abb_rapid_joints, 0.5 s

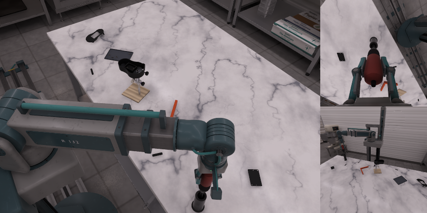R joints 43 95 39 39 1 -95 -99, 446 -363 238, 1 1 -100, -83 55 0, 37. Torso joints 691. Base. Camera 141 -568 972, 36 54 -76, 83 -56 0
MoveAbsJ [42.9,94.7,39.4,39.4,0.8,-94.8,-99.3], vmax, fine, tool0;
g_MoveTo 37.0;
Set_torso [691.4];
Set_base [0.0,0.0,0.0];

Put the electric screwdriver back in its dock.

MoveAbsJ [42.9,89.5,38.2,38.2,0.8,-89.6,-99.4], vmax, fine, tool0;
g_MoveTo 1.0;
Set_base [0.0,0.2,0.0];
